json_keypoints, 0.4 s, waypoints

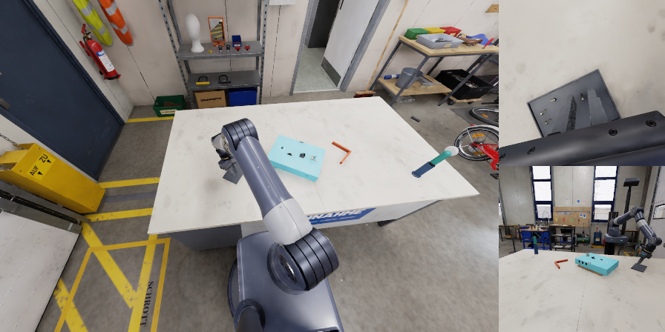R 555 176 39, -24 -25 -94, -73 68 0, 21. Base. Head -6 54. Camera 15 147 842, 58 -6 -81, -10 -99 0
{"arm": {"points": [584.3, 206.4, 151.8, 570.5, 162.1, 39.2, 540.4, 190.3, 39.4]}, "base": [0.0, 0.0, 0.000], "head": [-0.103, 0.941]}

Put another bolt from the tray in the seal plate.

{"arm": {"points": [584.2, 204.8, 147.1, 567.0, 163.8, 34.5, 543.2, 186.4, 34.7]}, "head": [-0.110, 0.938]}
